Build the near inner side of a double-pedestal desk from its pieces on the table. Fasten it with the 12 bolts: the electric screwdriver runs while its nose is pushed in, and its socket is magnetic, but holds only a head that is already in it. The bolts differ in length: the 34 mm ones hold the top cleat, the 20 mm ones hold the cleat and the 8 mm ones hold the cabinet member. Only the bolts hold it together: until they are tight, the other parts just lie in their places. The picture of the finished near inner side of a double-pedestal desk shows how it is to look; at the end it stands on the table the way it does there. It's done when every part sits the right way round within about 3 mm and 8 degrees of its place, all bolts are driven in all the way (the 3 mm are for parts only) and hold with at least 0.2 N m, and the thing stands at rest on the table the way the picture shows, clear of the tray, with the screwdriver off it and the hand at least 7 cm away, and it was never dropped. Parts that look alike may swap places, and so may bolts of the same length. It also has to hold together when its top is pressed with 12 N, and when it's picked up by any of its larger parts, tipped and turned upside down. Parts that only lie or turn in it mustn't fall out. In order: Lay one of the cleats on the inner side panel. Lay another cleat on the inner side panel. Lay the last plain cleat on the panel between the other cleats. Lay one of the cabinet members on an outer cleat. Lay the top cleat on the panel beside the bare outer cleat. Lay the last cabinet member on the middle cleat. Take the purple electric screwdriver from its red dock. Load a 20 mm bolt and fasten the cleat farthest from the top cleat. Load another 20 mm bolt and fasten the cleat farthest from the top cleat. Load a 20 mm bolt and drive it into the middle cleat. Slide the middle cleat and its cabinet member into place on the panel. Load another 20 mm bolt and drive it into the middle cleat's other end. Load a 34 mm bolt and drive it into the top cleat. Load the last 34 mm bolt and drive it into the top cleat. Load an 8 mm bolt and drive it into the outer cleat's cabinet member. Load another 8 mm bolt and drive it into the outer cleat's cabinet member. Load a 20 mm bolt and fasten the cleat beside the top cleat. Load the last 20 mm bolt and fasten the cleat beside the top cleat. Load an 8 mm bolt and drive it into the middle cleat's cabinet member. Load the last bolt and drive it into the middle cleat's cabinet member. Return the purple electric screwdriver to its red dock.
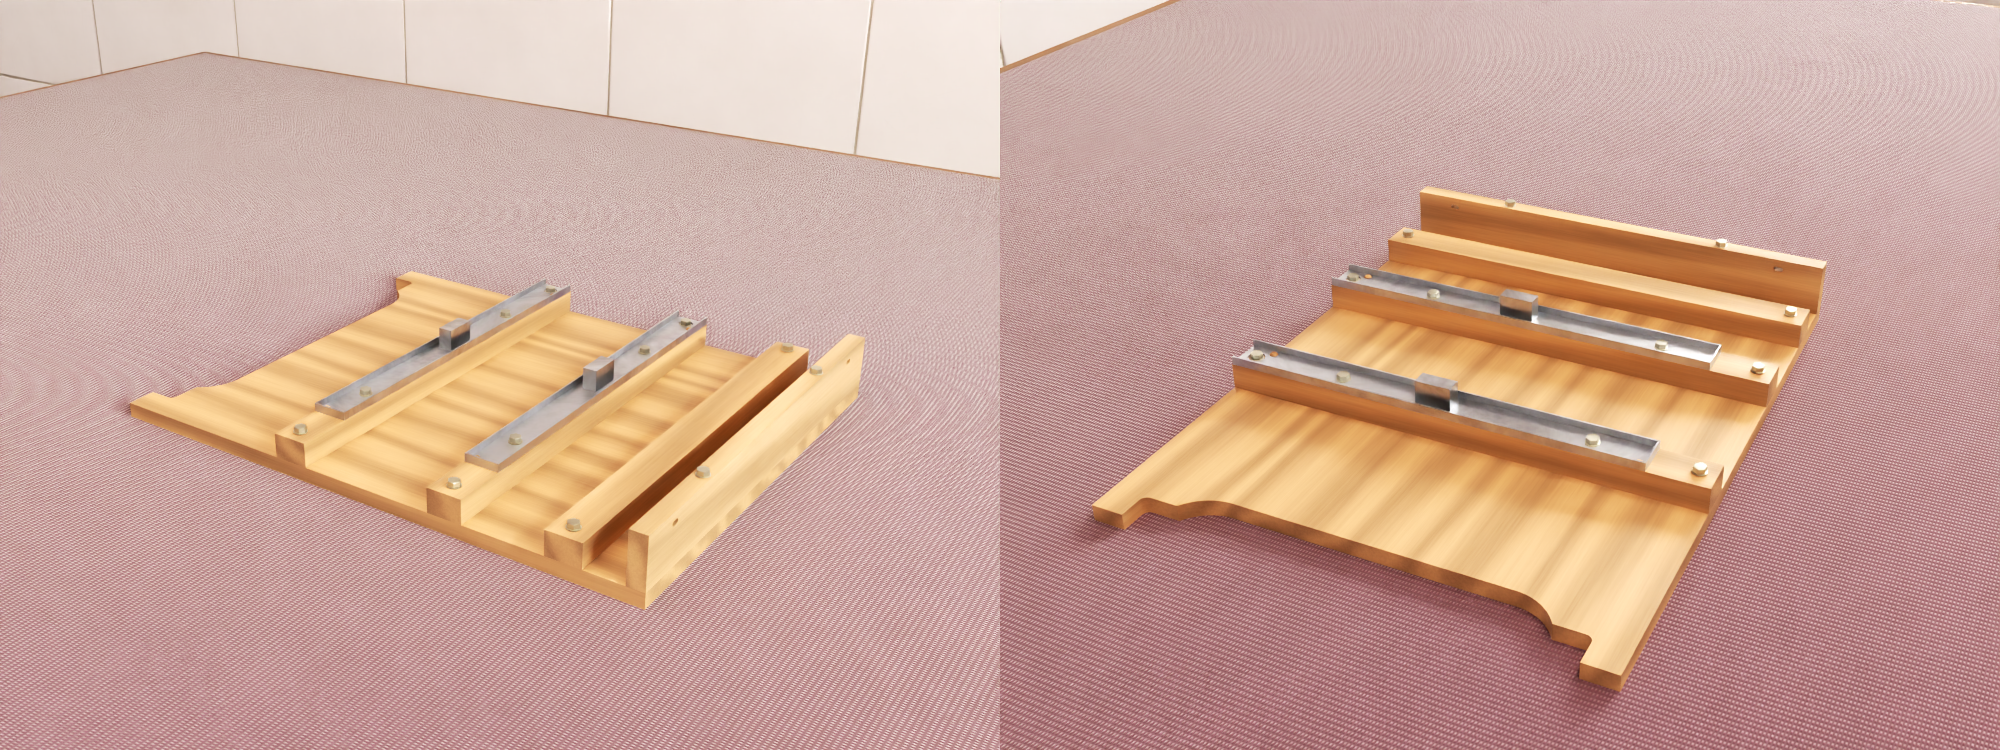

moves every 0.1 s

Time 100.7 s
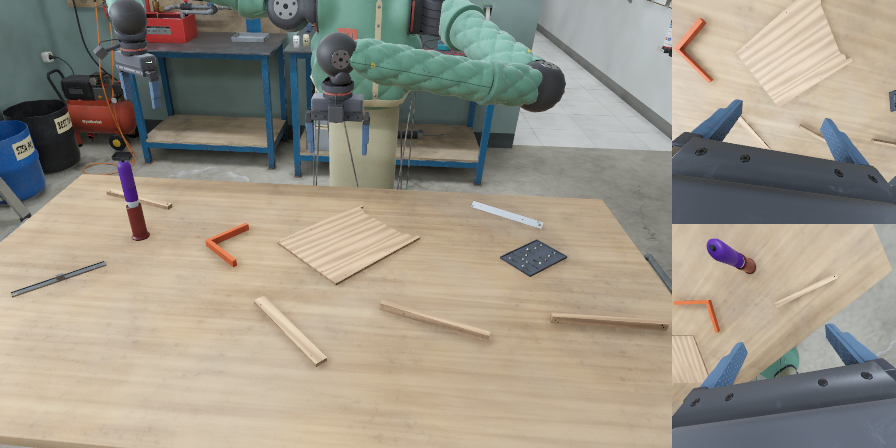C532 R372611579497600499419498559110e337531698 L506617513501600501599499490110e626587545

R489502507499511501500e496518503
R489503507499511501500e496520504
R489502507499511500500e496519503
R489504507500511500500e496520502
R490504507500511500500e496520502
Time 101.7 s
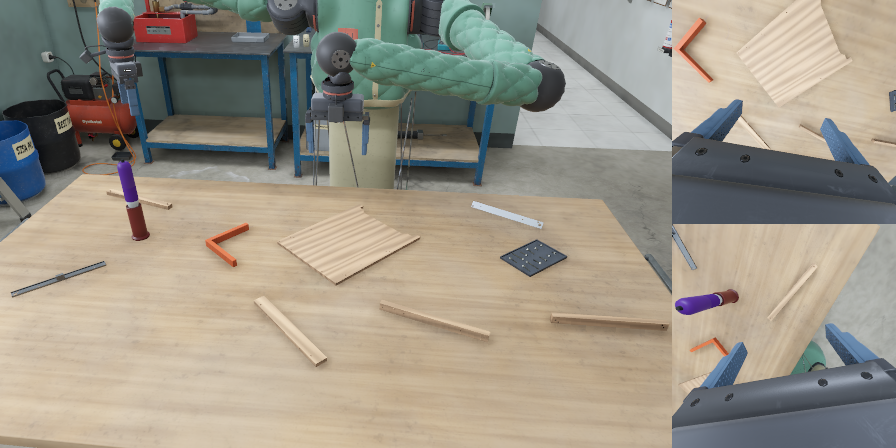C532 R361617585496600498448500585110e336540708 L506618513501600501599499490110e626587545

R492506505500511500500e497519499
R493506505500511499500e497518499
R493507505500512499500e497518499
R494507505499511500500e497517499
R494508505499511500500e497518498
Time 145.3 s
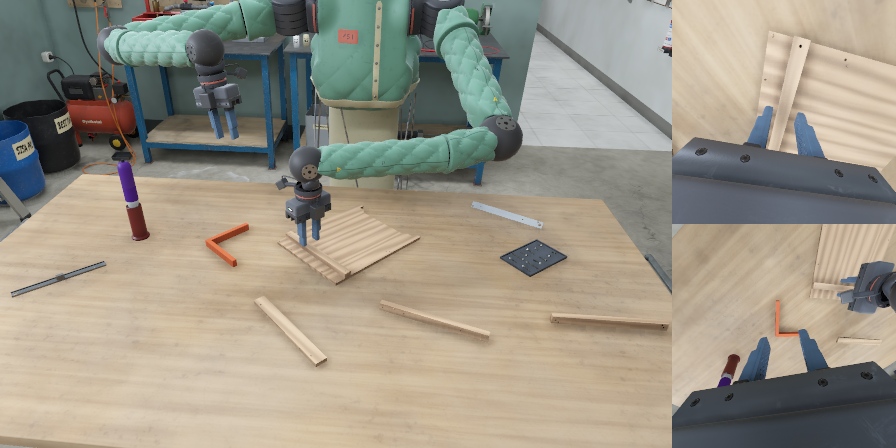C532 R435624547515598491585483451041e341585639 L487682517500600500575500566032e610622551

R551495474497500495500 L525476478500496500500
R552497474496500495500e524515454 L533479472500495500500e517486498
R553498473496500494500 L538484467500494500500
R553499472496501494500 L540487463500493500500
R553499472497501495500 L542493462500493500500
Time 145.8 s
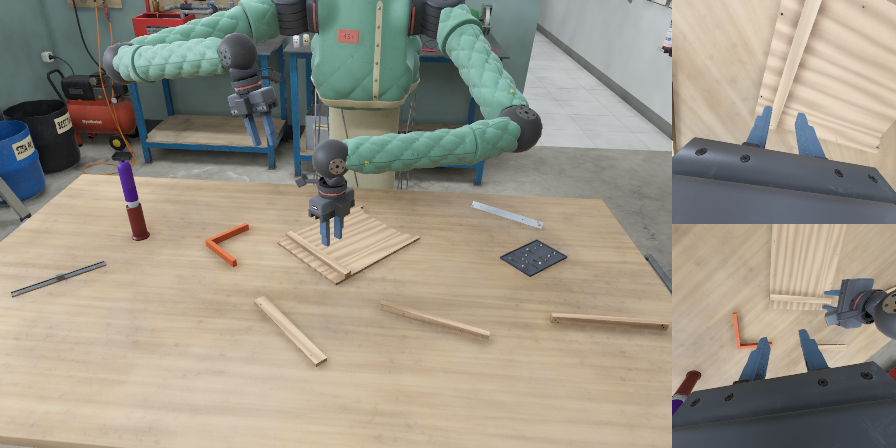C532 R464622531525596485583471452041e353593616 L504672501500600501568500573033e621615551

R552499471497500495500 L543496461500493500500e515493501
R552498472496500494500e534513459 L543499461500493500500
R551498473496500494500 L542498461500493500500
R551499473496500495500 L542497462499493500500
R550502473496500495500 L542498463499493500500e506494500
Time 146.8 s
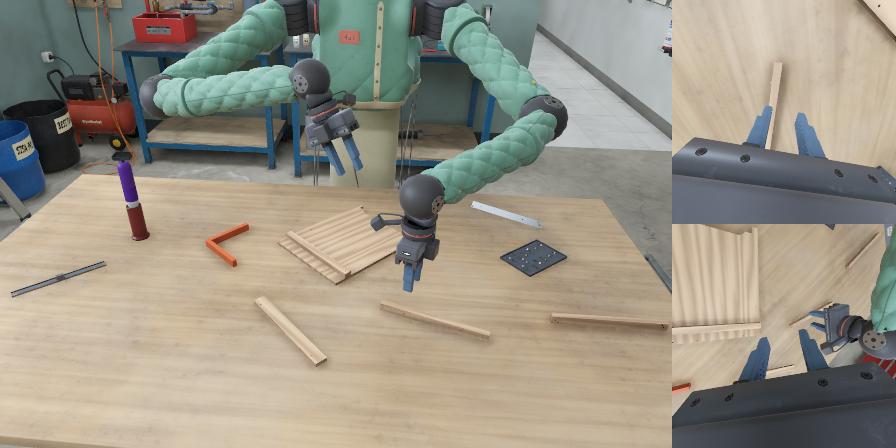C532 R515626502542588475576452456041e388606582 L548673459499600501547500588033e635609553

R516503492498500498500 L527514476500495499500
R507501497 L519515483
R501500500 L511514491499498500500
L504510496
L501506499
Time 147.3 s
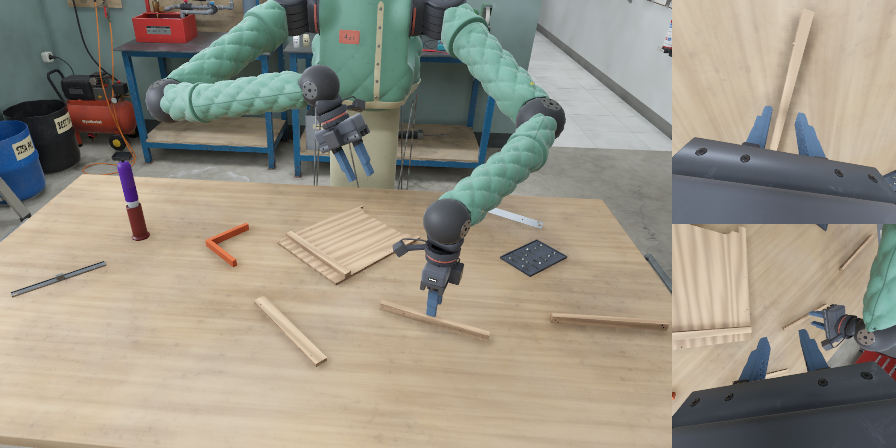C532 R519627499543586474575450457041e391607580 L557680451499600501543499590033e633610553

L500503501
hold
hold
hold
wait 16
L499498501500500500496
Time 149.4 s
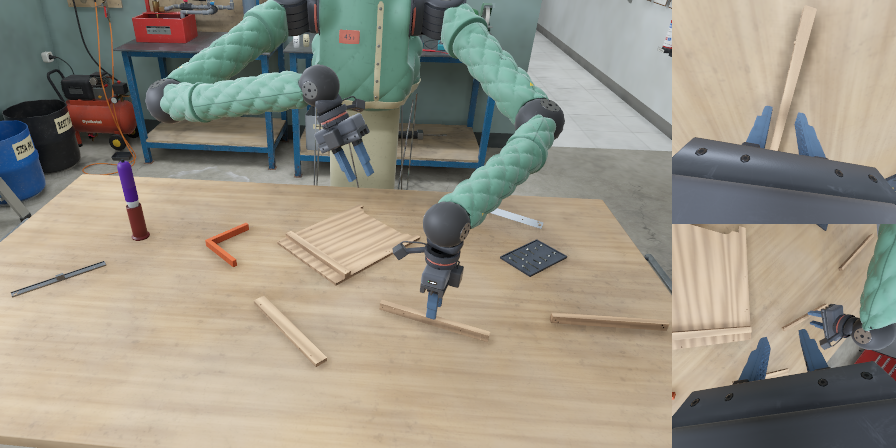C532 R519627499543586474575450457041e391607580 L557682451499600501543500590033e633611553

L499500501
L499503501
L500508501
L500511501
L500512501
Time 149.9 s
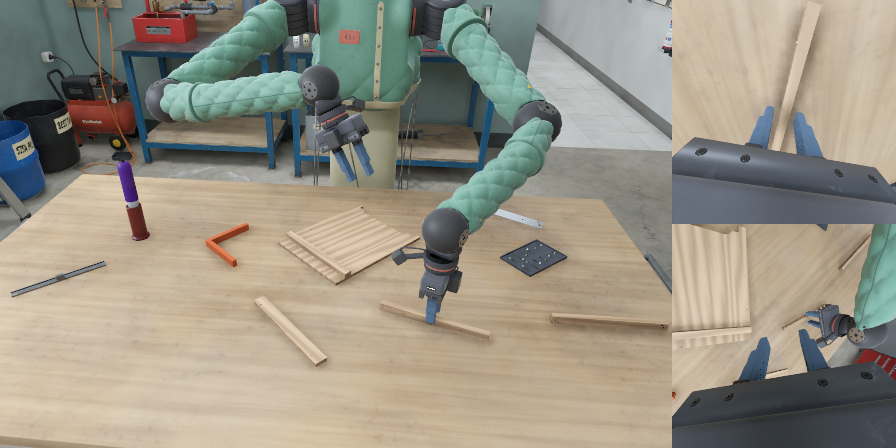C532 R519627499543586474575450457041e391607580 L557686451499600501543500590029e632613553

L500510502
L500507502
L500504501e487501496
hold
L500498501
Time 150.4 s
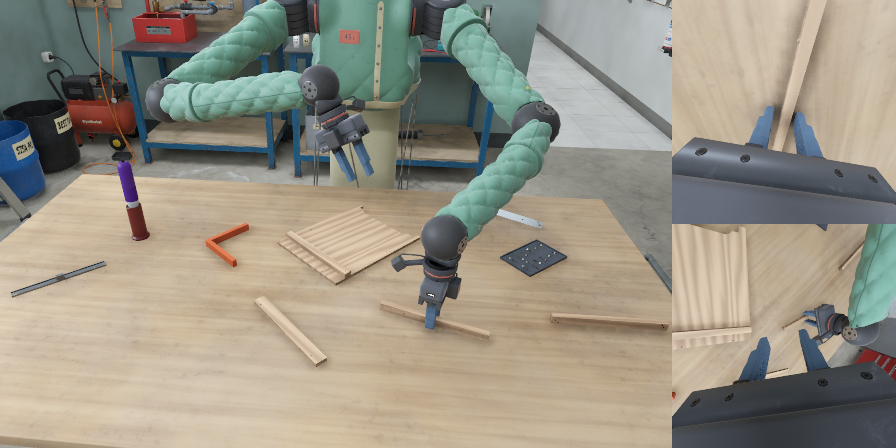C532 R519627499543586474575450457041e391607580 L557689451499600501543500590029e631613553

hold
L500499501500500500471
hold
hold
hold
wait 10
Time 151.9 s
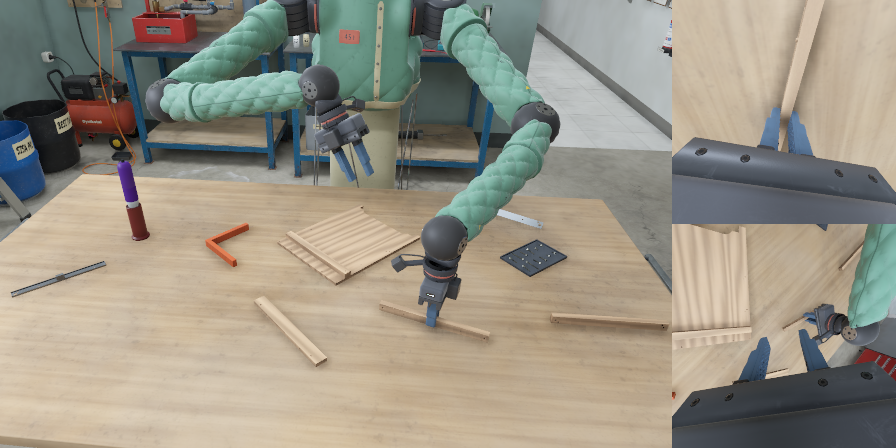C532 R519627499543586474575450457041e391607580 L557690451499600501543500590012e631614553

R502502500 L499495502
R504507499 L499492502
R508513498 L499486502500501501500
R510518496 L499480503501504502500
R512522495500501500500e515510494 L497471507502510506500
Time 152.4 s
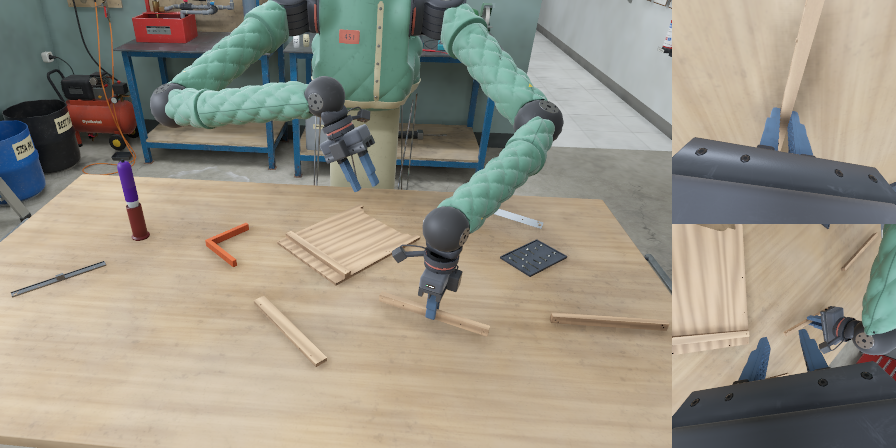C532 R523634497543586474575450456041e394610579 L557684452497600502546500589012e633612553

R512524494 L494465513504517510500
R512522495 L489462521504526516500
R509516496 L485464528504533522500
R505510498 L482469535503537526500e512510509
R504505499500500500500 L480474542501539529500
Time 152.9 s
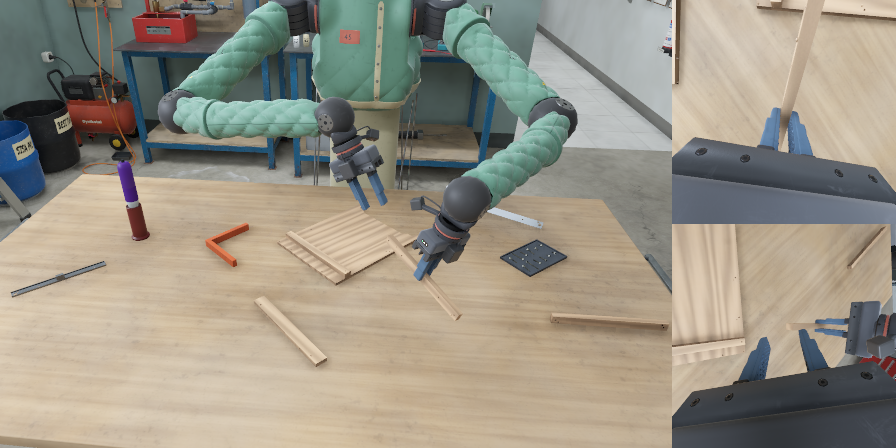C532 R528643495543587474574450456041e398614578 L551668463471595515580515559012e643612558

R502502500 L478479547497539531500
L477483550495537533500
L476484551492534535500
L477483550490531536500
L480483544489527534500e500532519
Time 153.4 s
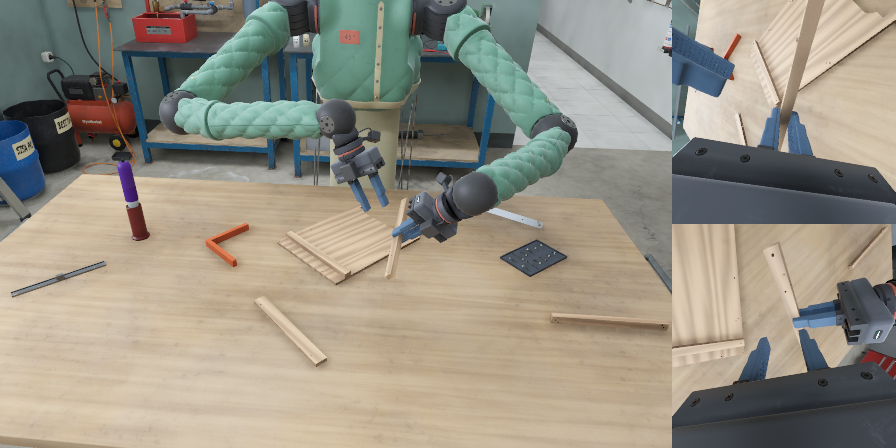C532 R528644495543587474574450456041e399615578 L540658488437569535574567499012e652627570

L483483536490522529500
L488486526492515522500
L492490518495509514500
L495494510498505508500
L498496504499502503500
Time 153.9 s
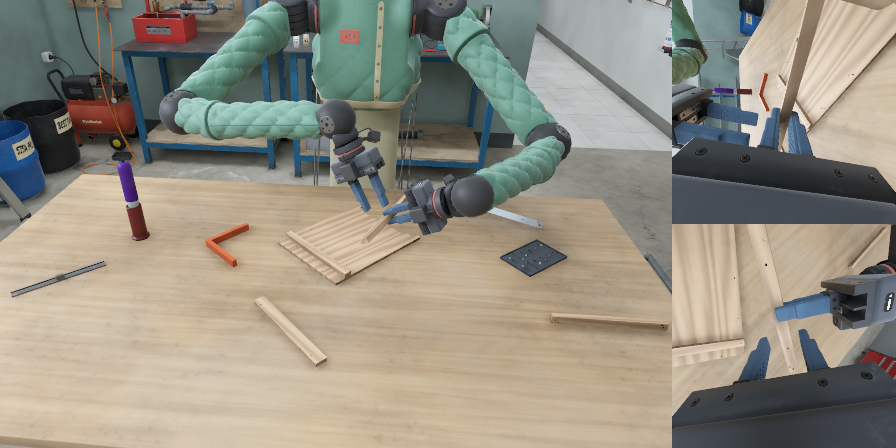C532 R528644495543587474574450456041e399615578 L535653500426550545543587474012e652636576

hold
hold
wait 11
R499500501
R500502500
R502506498499500499500
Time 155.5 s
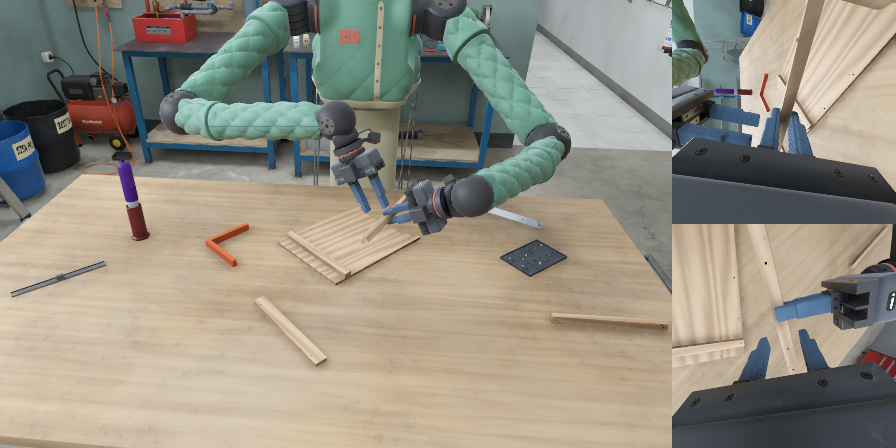C532 R528645494543587474574450456041e399615578 L535653500426550545542587474012e652636576

R504510496498500497500
R505513496498500497500
R506513496
R505510497499500498500
R503507498
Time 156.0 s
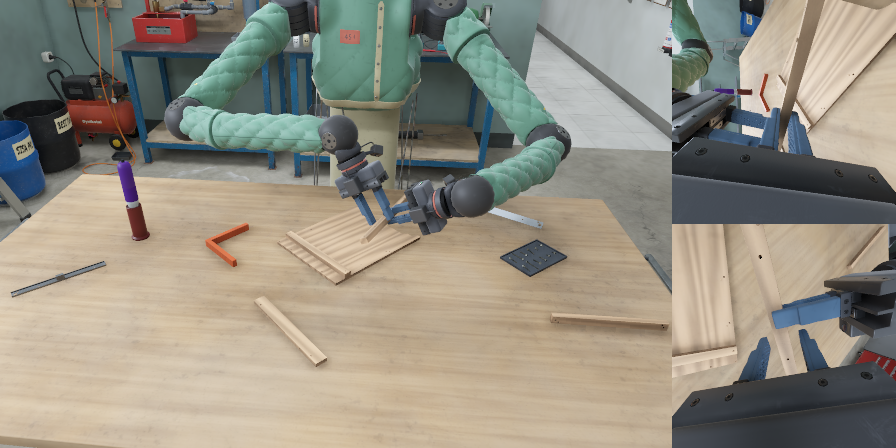C532 R532652492547584472572446457041e402620578 L535653500426550545542587474012e652636576

R501503499
R501500501
hold
hold
R499498501500500500460
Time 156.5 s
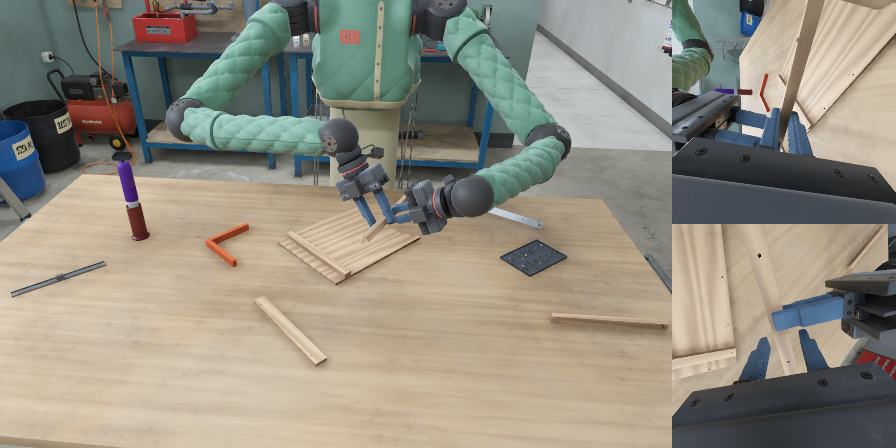C532 R532653491547584472572446457041e402621579 L535653500426550545542587474012e652636576

hold
hold
hold
hold
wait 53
L498499502500500500516
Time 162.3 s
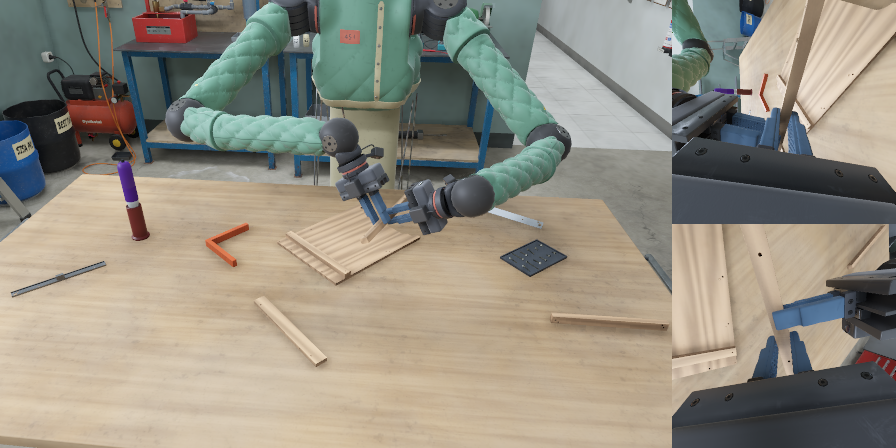C532 R532653491546584472572446457018e402620579 L535653500426550545543587474012e652636576

hold
hold
L500498501
hold
hold
L500498500
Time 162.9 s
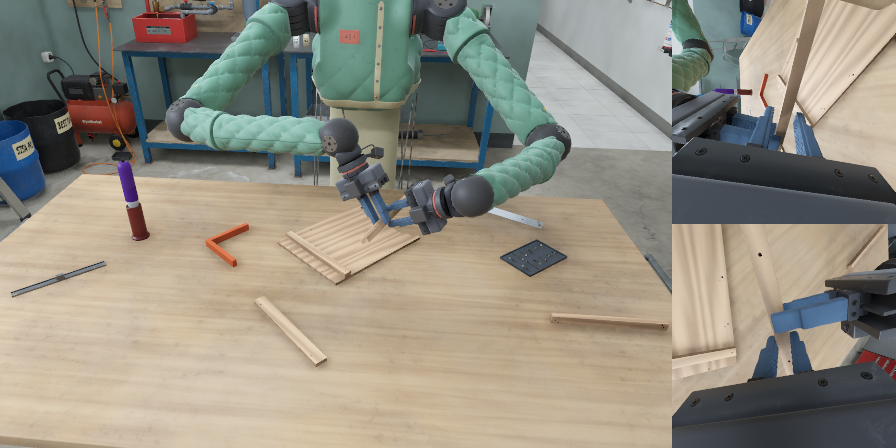C532 R532653491547584472572446457018e402621579 L535653500426550545542587474028e652636576

L502496499
L506494498
R499498503500499501500 L511491495
R498499506499497502500 L517490491498501500505
R496502512498492506500 L525492488495502499500
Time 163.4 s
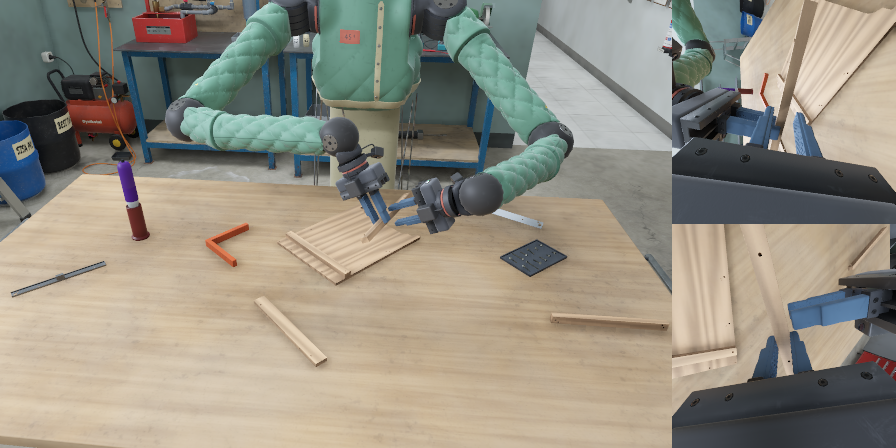C532 R532653492546584472573446458018e402620578 L538650498426550545542587474028e654634576

R495506520497485510500 L532496486493503497500
R495511530496477515500 L540501484489505496500
R494517539496471519500 L545507483486507495500e508484495
R494521545497465521500 L549510482484509494500
R494525549499460523500e508482488 L551511480483510493500
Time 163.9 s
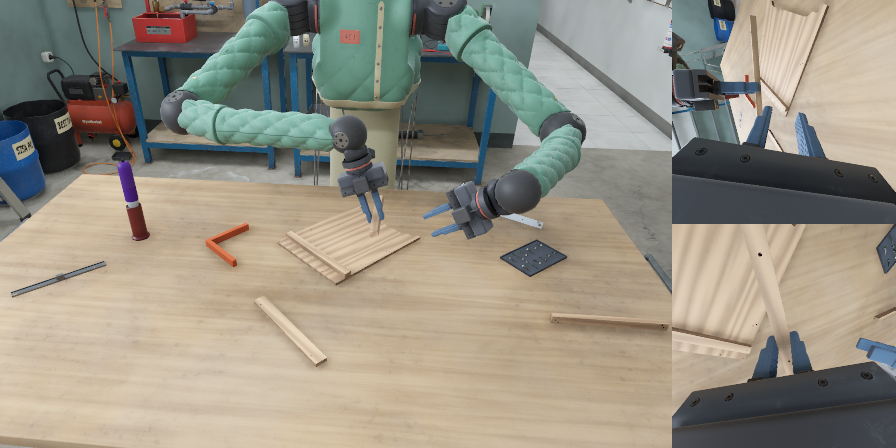C532 R530661508531594483595469499018e400614577 L561652488434563540544576452033e661627576

R494528548501458522500 L551513480483511493500
R494528544502460520500 L551513480483511493500
R494529537503466517500 L551513480484512492500
R496527528504474513500 L550512480484512491500
R497526519503481508500 L551512479484513491500e503485494
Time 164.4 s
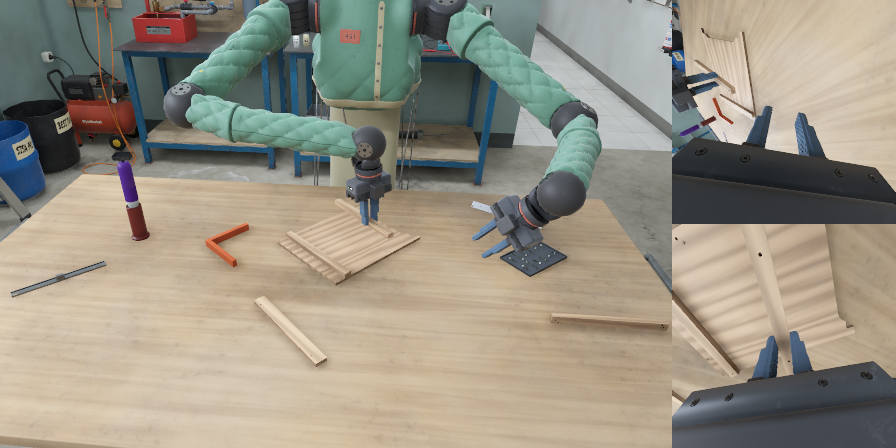C532 R527676529504600498581498558018e406608571 L588660477450581531539552424033e667620577

R498523511502489505500 L551511479485513491500
R499517506501495502500 L551511480486513491500
R499513503 L550511480487514491500
R499509501 L553511479487514490500
R499504501 L552510479487514490500e498489492
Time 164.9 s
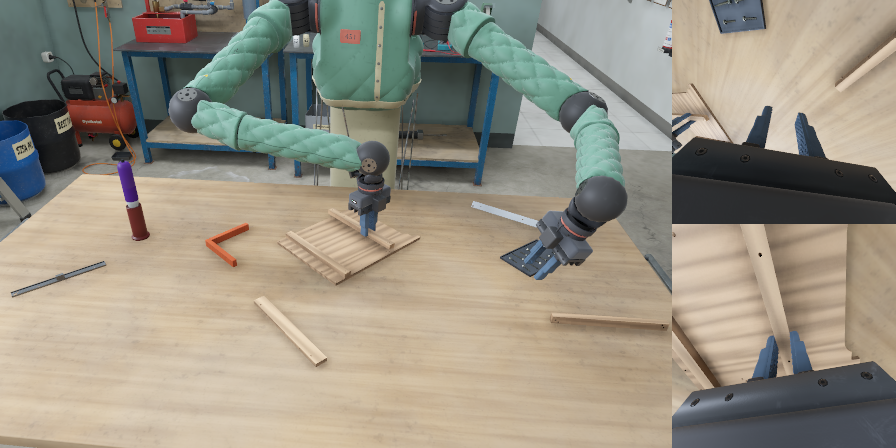C532 R527686532499600500574500567018e408611571 L615667465470593519523526406033e671613577

R500501501 L552510480488515489500
L551510480489515489500
L550511480490514489500
R499498501 L546512482491513489500
L539513485492511491500
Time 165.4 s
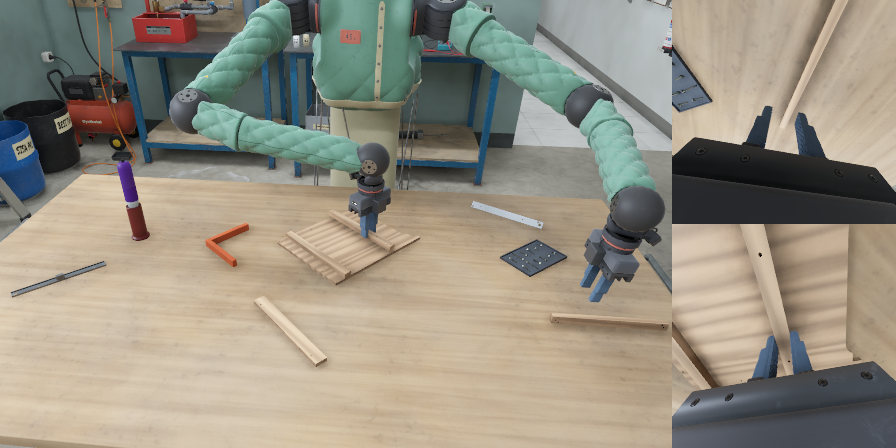C532 R527687532499600500575500567018e408612571 L642674454491599506500506400033e673609576

L530514489494509493500
L520514493496506495500
L510512496497503496500
L504508499e488502491
L500505501
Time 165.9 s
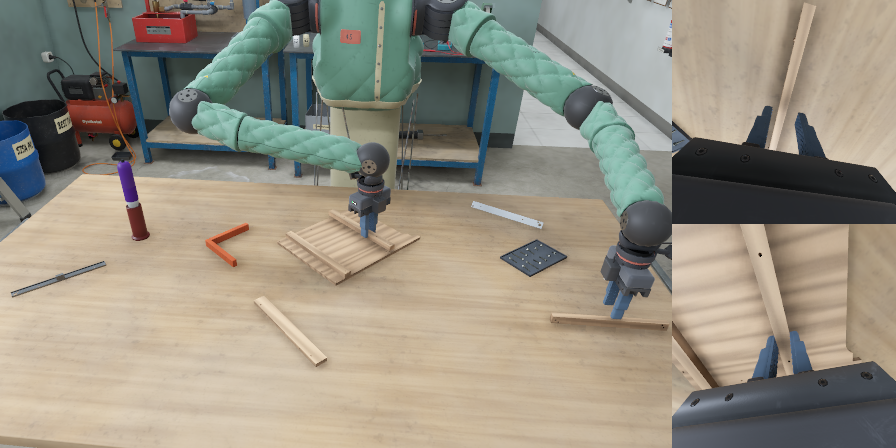C532 R527686532500600500575500567018e408612572 L652680450499600500491500400033e672609576

L499501501500500500500
hold
hold
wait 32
R499499501
R499500501
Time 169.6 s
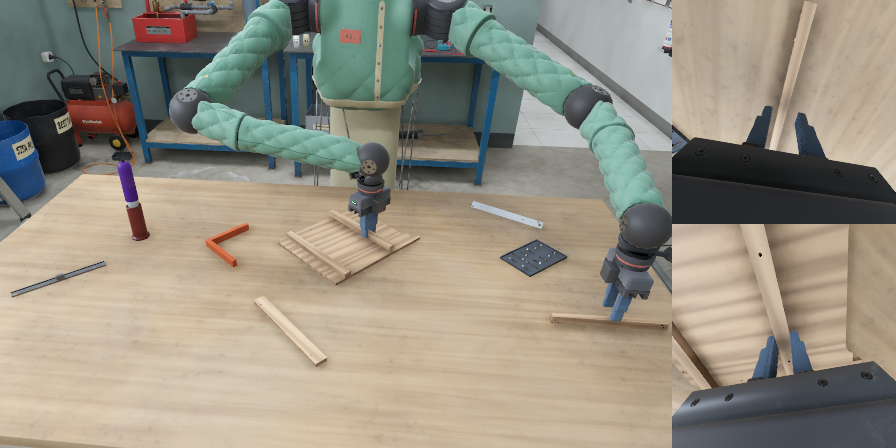C532 R527686532500600500575500567018e408612572 L652682450499600500491500400033e672609576

R500501501
R500501501500501499500
R500501501
hold
hold
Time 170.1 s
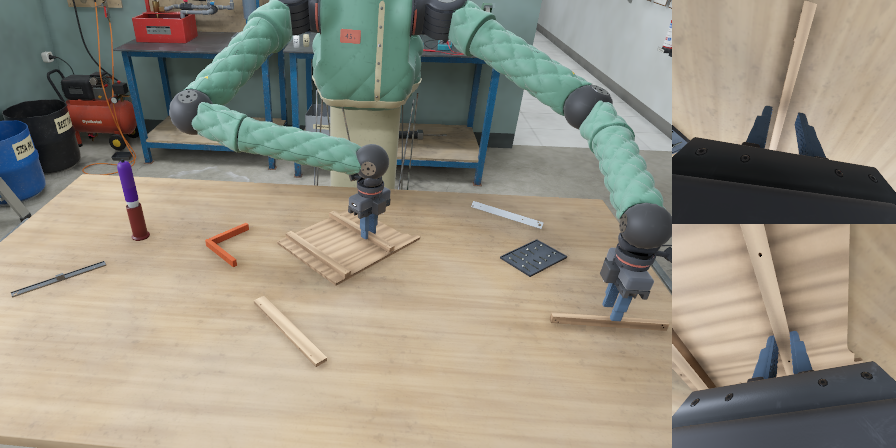C532 R527688532500600500575500566018e408613572 L652682450499600500491500400033e672609576

R499498501
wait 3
R499500501
R499502501
R499504501500499500500
hold
hold
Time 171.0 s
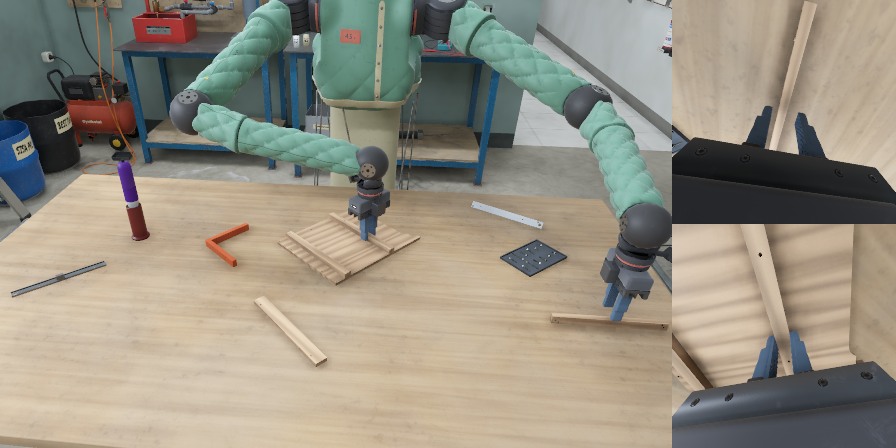C532 R527689532500600500575499567018e408613572 L652682450499600500491500400033e672609576

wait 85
R499500501500500500515 L499498502500500500496
R499500501500500500509 L499501502
L499505502499501500500
L499509502
R499498501 L500511502
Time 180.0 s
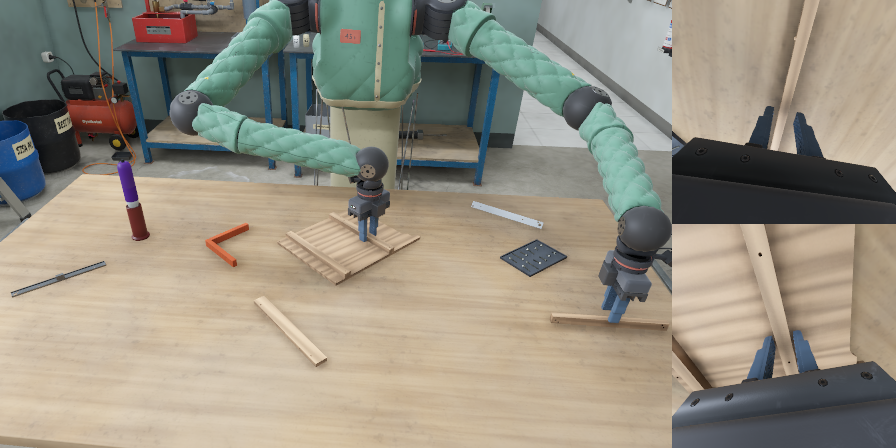C532 R527689532500600501575499567027e408613572 L652685450499600500490500401029e672610576

L499511502499500499500
R499497501 L499508502
R499494501 L499504502
R499489501 L499501501
R499481501 L499500501
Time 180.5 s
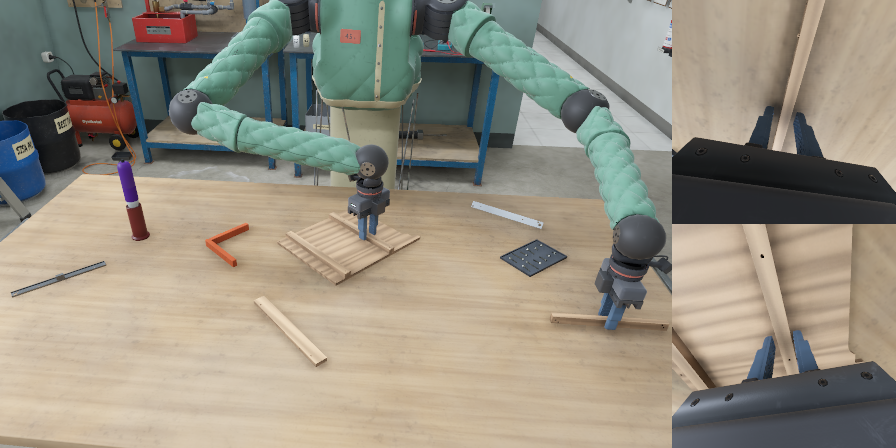C532 R527687532500600500575500567027e407612572 L652689451500600499490499401029e671612576

R500477501 L500499501500500500471
R500478500
R500486501
R499493502 L499497501
hold
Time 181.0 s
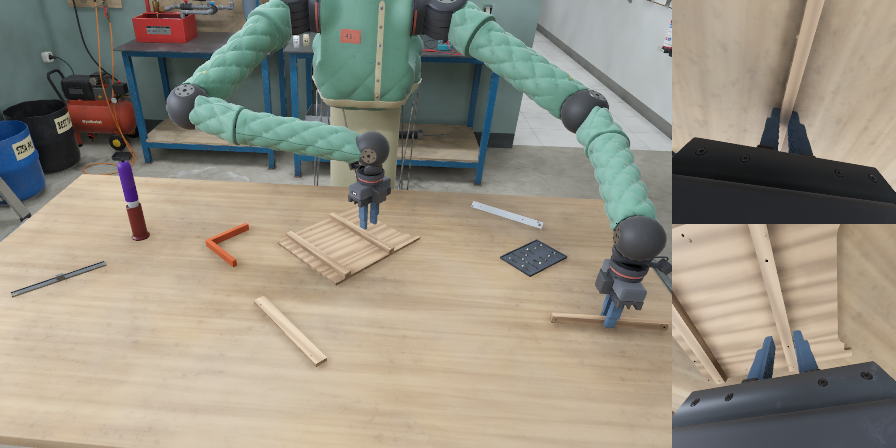C532 R527679532500600500575500567027e407609571 L652690451500600499490499401012e671612576

hold
hold
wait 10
R500497501 L499496501
R500494501 L499493501
R501488500499498500500e504493495 L498487502500499501500
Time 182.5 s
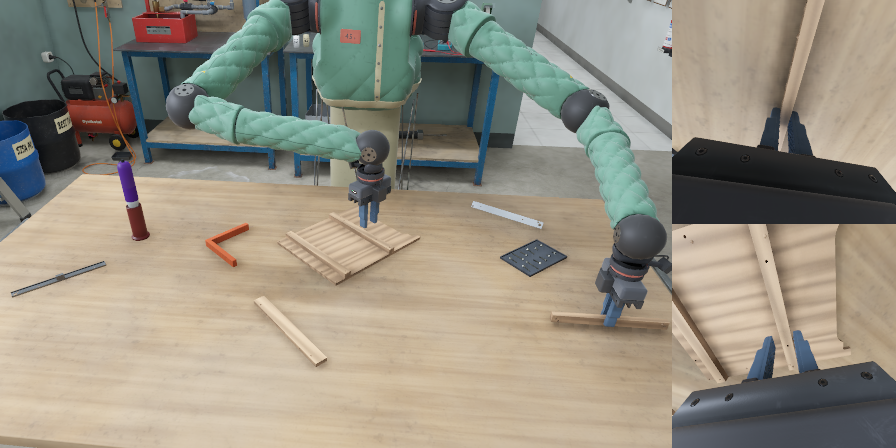C532 R527678532500600500574499567027e407608571 L652688451500600499490499401012e671612576

R502482498499495499500 L497481503
R507477495497487497514 L492475506502497503500
R513473491495478495500 L484469509504494505500
R519470487493469494500 L475466514506490507500
R525469483491461493500 L466466518508486510500e495497494
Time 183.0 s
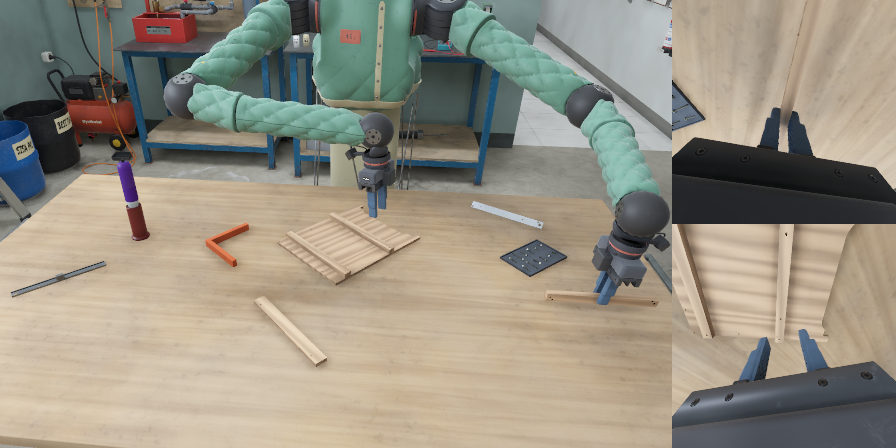C532 R534665527509599494545502589041e407601568 L644675455491600505501505400012e674609577

R528469481488456493500 L458469522511484512500
R529469480486454493500 L453473524513483513500
R530469480483452494500 L448479527514483513500
R530468480481453495500 L448485528514483512500e490513497
R530469480480455496500 L446489530515483512500
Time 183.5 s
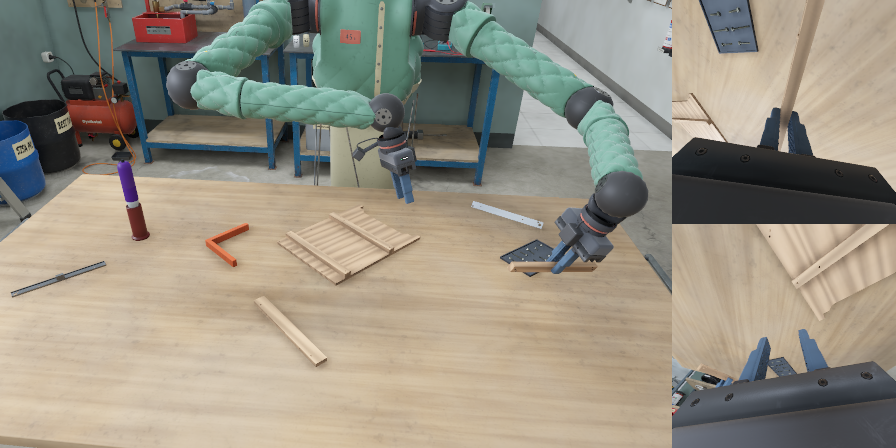C532 R550650516529594482464528589041e412592564 L620664468467592521528530409012e675611579

R530470481479457497500 L444491530517483511500
R527478484481464498500e515489492 L445491529517484511500
R524485485483470499500 L443492529518484511500
R519494489487479500500 L444491529519485510500e485519497
R513502493493488500500 L445490528520486509500
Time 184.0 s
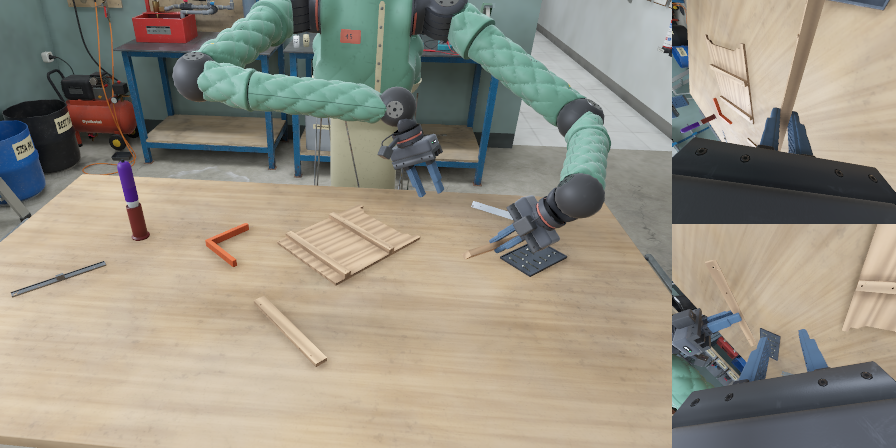C532 R561642508541588475428548550041e418586560 L594661481446578533541559430012e672620581

R509505495496494499500 L445488529520487509500
R504505498 L447487528520488508500
R501503500 L451487527520489507500e485518498
R500500501 L459486522517491506500
L468488518514493505500
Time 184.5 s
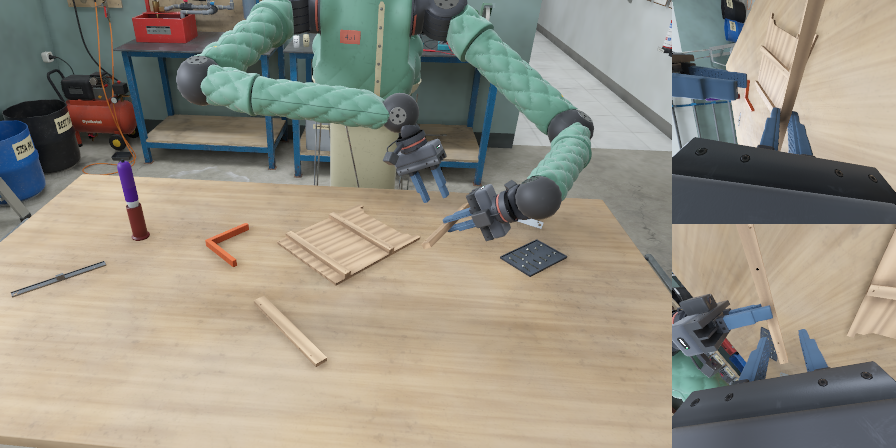C532 R564645507543586475426550544041e420588559 L568654495429555544544583466012e668628583

L478491512509495504500
L487495507505498503500
L494497503502499501500
hold
hold
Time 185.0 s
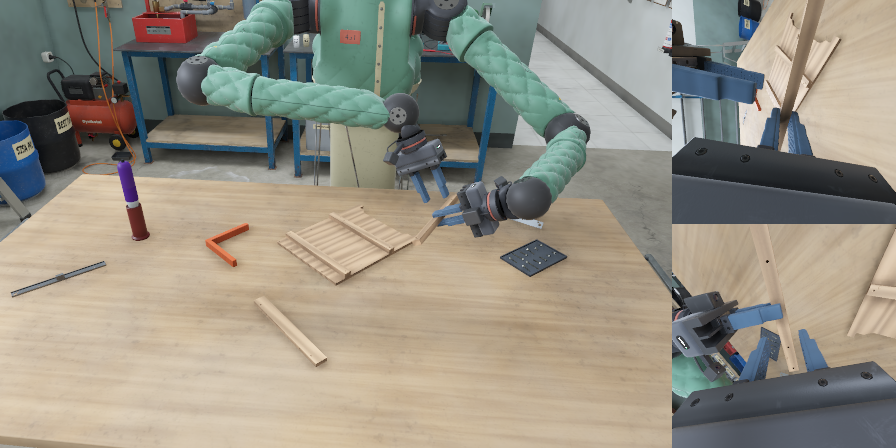C532 R564645507543586475426550544041e420588559 L563652497426550545542587474012e667631583

L499499501500500500500
hold
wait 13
R500500501
R502503500501500501500
R504507499502500502500
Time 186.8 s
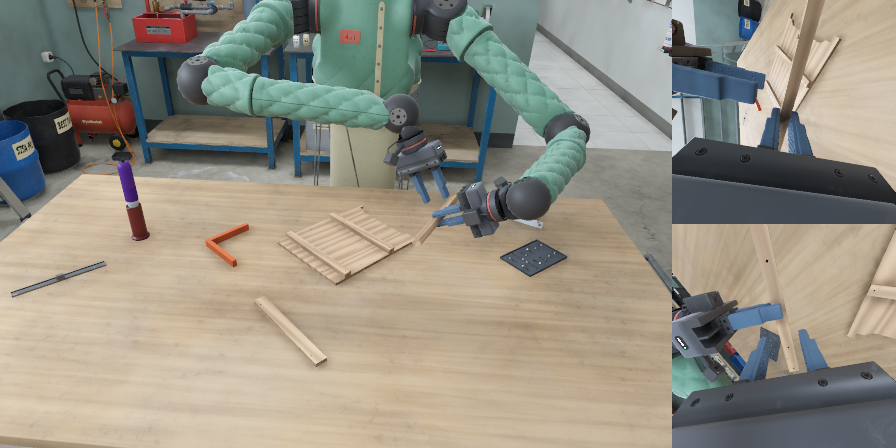C532 R565646506543587475426550545041e421588559 L563653497426550545542587474012e667631583

R506511499502501503500
R507514498502501503500
R506513498501501503500
R504510498
R502505499
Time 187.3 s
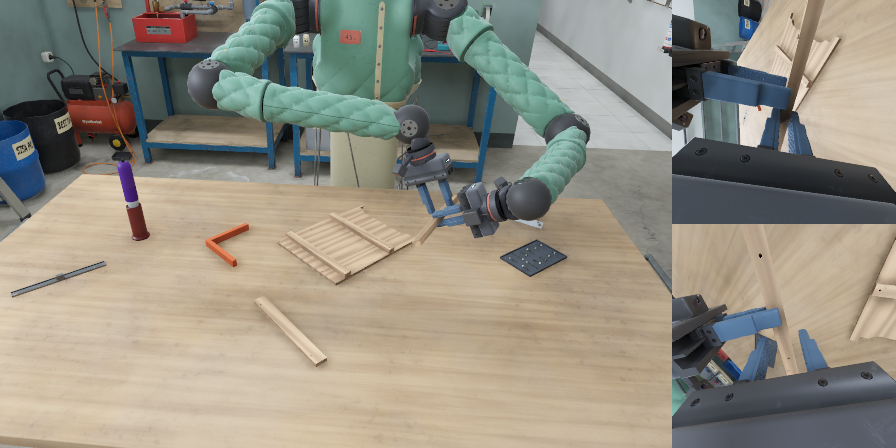C532 R568653505538589477424545547041e427590557 L563653497426550545542587474012e667631583

R501502500
hold
hold
R499498501500500500460
hold
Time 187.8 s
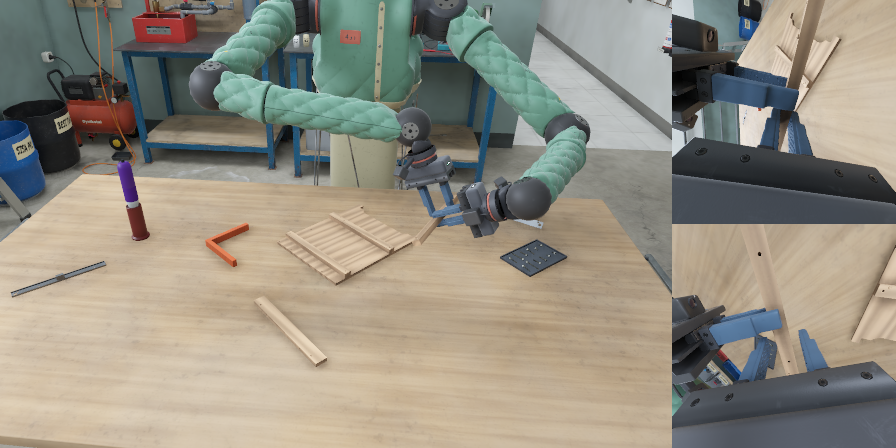C532 R568654505538590477424545547039e428590557 L563653497426550545542587474012e667631583

hold
L499498502
hold
hold
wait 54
L499498501500500500516
